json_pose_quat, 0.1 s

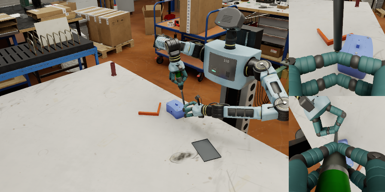R 445 -40 263, -6 20 -98, 89 -44 -15, 0, tips 20 -4 125, 19 6 126, -19 9 128, -19 -15 130. L 437 -9 102, 17 -94 -29, -98 -18 0, 0, tips 19 5 109, 19 -4 109, -19 -5 109, -19 5 109. Base. Camera 1352 833 929, -52 -69 -51, -78 63 -6
{"right": {"position": [0.445, -0.040, 0.263], "rotation": [0.102, -0.848, -0.520, -0.027], "gripper": 0.000, "thumb": [0.020, -0.004, 0.125], "index": [0.019, 0.006, 0.126], "middle": [-0.019, 0.009, 0.128], "ring": [-0.019, -0.015, 0.130]}, "left": {"position": [0.437, -0.009, 0.102], "rotation": [0.382, 0.617, -0.516, 0.455], "gripper": 0.000, "thumb": [0.019, 0.005, 0.109], "index": [0.019, -0.004, 0.109], "middle": [-0.019, -0.005, 0.109], "ring": [-0.019, 0.005, 0.109]}, "base": [0.000, 0.000, 0.000]}

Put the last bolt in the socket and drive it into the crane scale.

{"right": {"position": [0.446, -0.038, 0.263], "rotation": [0.101, -0.824, -0.557, -0.031], "thumb": [0.018, 0.010, 0.117], "index": [0.019, -0.022, 0.107], "middle": [-0.019, -0.022, 0.105], "ring": [-0.019, 0.022, 0.104]}, "left": {"position": [0.437, -0.009, 0.103], "thumb": [0.019, -0.002, 0.105], "index": [0.019, 0.005, 0.102], "middle": [-0.019, 0.005, 0.102], "ring": [-0.019, -0.005, 0.102]}}
